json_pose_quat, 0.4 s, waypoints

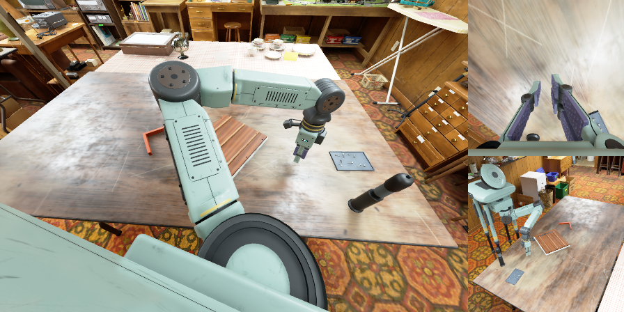R 640 -96 820, -3 -6 -100, 97 -25 -1, 19. Base. Head 19 53. Camera 226 24 1297, 56 19 -80, 32 -95 0
{"arm": {"position": [0.640, -0.096, 0.820], "rotation": [0.013, 0.791, 0.612, -0.029], "gripper": 0.019}, "base": [0.000, 0.000, 0.000], "head": [0.326, 0.932]}

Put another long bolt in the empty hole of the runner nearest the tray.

{"arm": {"position": [0.694, -0.238, 0.816], "rotation": [0.005, 0.778, 0.628, -0.010]}}
